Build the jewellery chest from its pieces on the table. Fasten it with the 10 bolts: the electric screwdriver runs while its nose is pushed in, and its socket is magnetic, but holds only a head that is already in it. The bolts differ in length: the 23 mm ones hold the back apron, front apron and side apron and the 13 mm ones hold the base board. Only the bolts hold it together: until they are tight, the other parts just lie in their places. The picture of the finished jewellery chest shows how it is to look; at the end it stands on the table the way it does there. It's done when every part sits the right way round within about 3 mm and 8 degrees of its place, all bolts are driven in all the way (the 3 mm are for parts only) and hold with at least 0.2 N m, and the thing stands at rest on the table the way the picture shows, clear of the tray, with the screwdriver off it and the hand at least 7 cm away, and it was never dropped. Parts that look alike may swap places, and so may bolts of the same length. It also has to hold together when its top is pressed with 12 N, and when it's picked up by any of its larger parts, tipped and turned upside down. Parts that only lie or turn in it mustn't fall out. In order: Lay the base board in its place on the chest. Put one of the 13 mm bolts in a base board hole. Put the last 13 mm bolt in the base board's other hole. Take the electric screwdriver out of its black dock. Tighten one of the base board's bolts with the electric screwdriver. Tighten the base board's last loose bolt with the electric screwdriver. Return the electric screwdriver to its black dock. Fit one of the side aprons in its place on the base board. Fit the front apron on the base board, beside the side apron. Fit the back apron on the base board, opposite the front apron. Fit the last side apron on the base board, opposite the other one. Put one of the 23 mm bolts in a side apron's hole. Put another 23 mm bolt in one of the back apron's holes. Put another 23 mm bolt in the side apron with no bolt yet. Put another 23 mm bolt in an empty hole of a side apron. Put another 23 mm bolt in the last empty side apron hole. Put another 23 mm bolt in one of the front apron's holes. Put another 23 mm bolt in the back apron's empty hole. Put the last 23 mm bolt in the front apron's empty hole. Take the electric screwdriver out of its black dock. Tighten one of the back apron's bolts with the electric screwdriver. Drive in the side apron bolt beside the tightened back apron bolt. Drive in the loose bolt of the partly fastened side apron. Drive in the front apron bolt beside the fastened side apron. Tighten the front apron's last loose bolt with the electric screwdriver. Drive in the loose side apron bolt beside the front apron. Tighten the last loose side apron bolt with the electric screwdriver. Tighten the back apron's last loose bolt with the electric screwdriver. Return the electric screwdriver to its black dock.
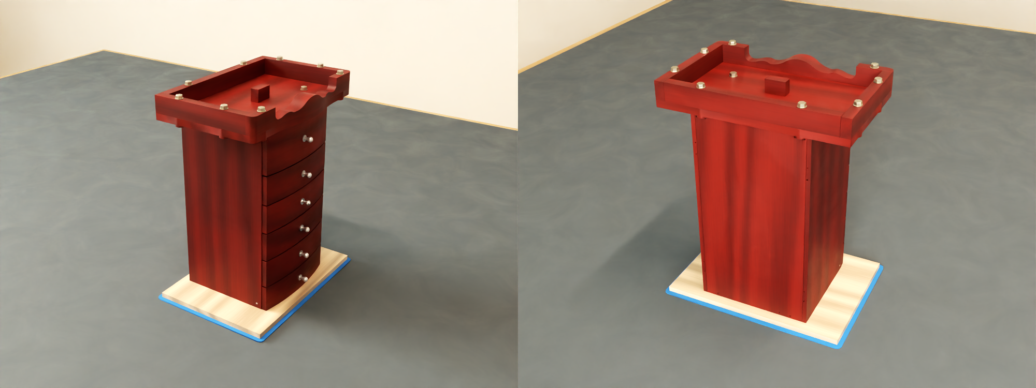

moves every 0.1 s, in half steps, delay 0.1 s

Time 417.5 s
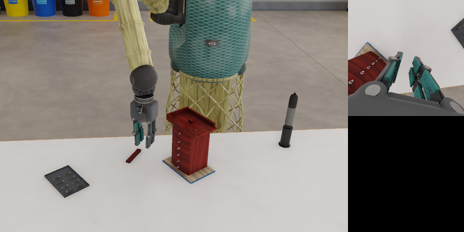C529 R480678524500600500407500538028e451525593

R496518499500538500500
R498520498500538500500
R498522498500538500500e524508486
R498522500500536502500
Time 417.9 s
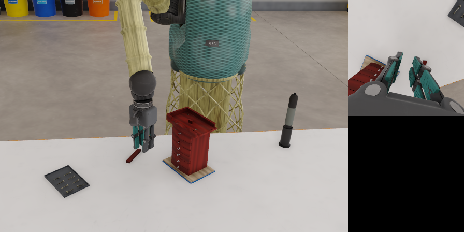C529 R479682524500600500422500563028e457526590

R498520500500536500500
R498520498500538500500
R496524499500538500500
R496530499500536500500
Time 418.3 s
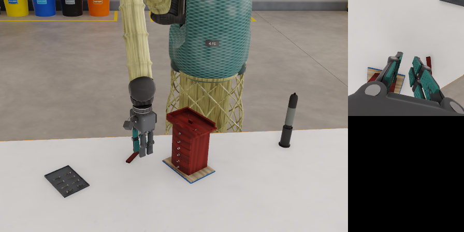C529 R478687524500600500443500582028e462527587

R496538499500534500500
R496544499500526500500e514530475
R496546499500514500500
R496532501500506500500
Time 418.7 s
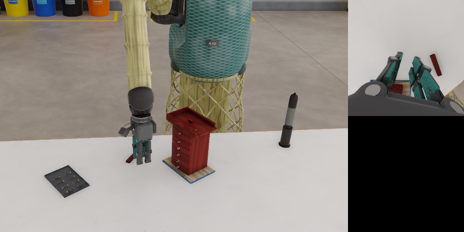C529 R477695523500600501462499593028e467532583

hold
hold
hold
hold
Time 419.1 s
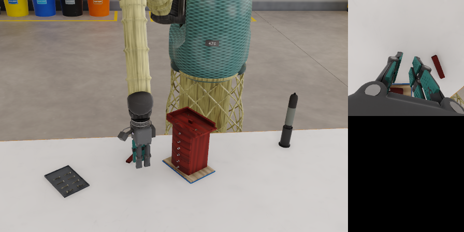C529 R477698523500600501464500593028e467535580

hold
hold
hold
hold
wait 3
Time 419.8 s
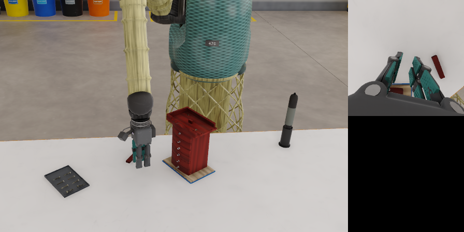C529 R477698523500600501463500593028e467535581

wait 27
R497500505
R486502513500498500500
R477502520500490500500
R477502522500478500500
R479502520498468500500
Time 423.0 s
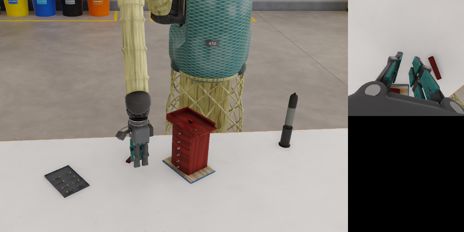C529 R474699526500600501461500592028e465535581

R479504520500464500500e463500510
R479504520500464502500
R479504518500464502500e465502510
R481504519500464500500
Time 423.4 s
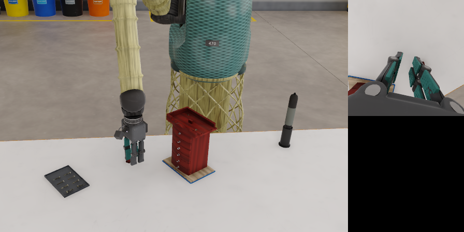C529 R469699530500600500439500579028e458534583

R481506519500464500500
R481508518500464500500
R481510518500464500500
R481512518500466500500
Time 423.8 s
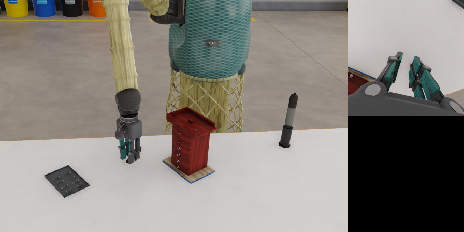C529 R465701534500600500420500559028e450535586

R483518517500472500500
R488522512500480500500
R495522507500490500500
R500516502
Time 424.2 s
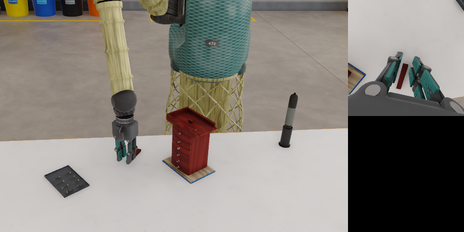C529 R461705537500600500409500541028e445538586

hold
R500500500
hold
hold
hold
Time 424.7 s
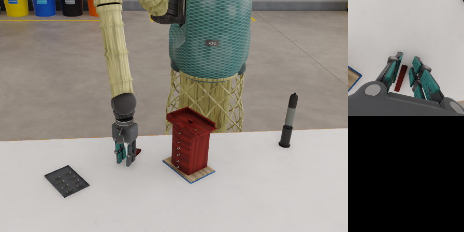C529 R461707538500600500408500540028e445540585

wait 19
R500502500
R500506500
R500508502
R502508502
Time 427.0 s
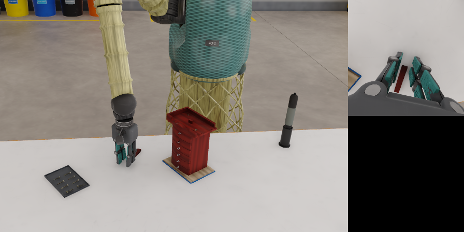C529 R461708537500600500408500540028e445540585

R502508500
R502508500
R500508500
hold
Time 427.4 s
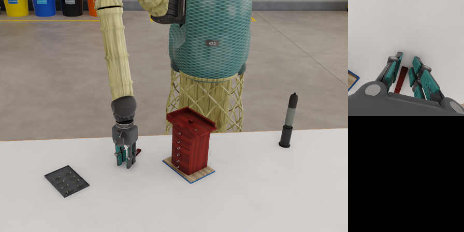C529 R461710538500600500408500540028e446542584

hold
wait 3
R502498500500500500472
hold
hold
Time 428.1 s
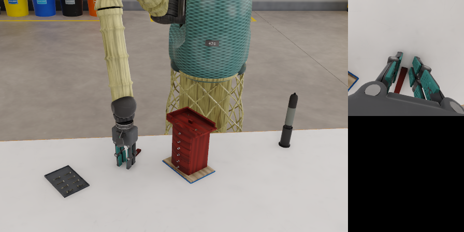C529 R461710538500600500408500540026e446542584

hold
hold
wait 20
Re496502501
R500500502e483506505
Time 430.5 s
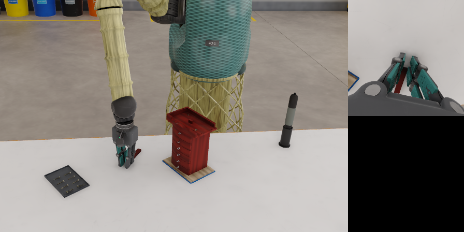C529 R461710538500600500408500540016e446542584

Re467510510
Re459514511
Re456516514
Re454520514
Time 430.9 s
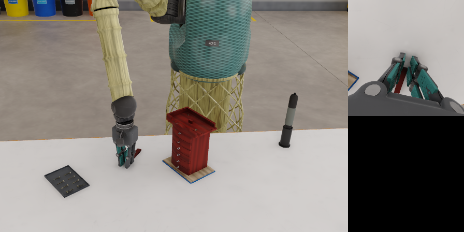C529 R461710538500600500408500540016e440544585

Re450522517
Re448524517
R500496500e452522518
R500482500e469502520
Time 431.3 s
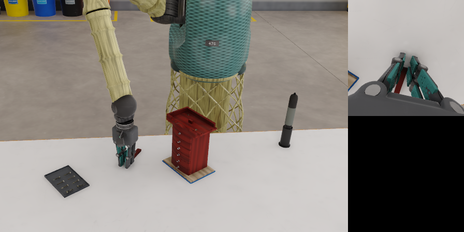C529 R461710538500600500408500540016e429548589

R500464500500500502500
R502442502503498504500e494464523
R502428502504494510500e500456526
R500416500507488517500
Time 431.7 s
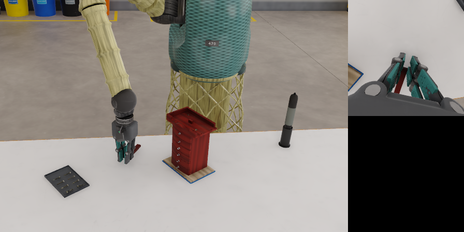C529 R461703538499600500408499539016e425545593

R498410498510484523500
R500408498511480527500
R500412500509480531500e568434509
R500414500507480531500
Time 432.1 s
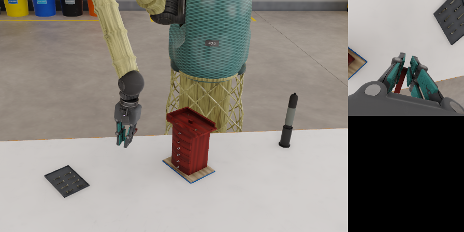C529 R461684538484599504405483528016e433531598

R504414497507478531500e577438511
R514414498505478532500
R528418495505480532500e593446508
R541426493503480532500
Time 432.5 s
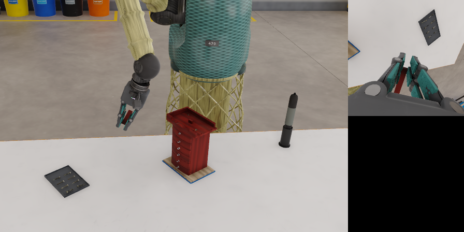C529 R462665537462592504408462512016e449517601

R551434489501478532500e609462500
R563446487501478532500
R573456486499480533500e625482493
R579468485497480531500
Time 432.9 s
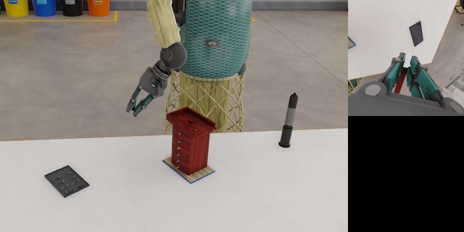C529 R472651535441581498419441498016e471509601

R582478484497480531500e629502492
R584486484495480531500
R584492484493480530500e618520490
R584496484493478530500e597526487
